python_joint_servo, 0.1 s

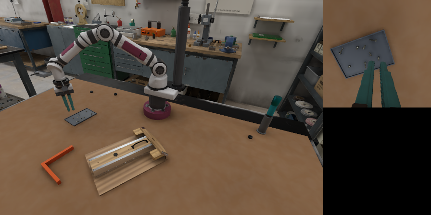R joints 54 49 78 -18 63 56, 280 -395 77, -3 0 -100, 81 -59 -2, 10. Camera 785 336 599, -78 -30 -55, -39 92 4
arm.servo_j([0.948, 0.854, 1.362, -0.321, 1.095, 0.971])
arm.gripper.move(0.010)

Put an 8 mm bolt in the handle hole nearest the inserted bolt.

arm.servo_j([0.942, 0.881, 1.388, -0.306, 1.006, 1.023])
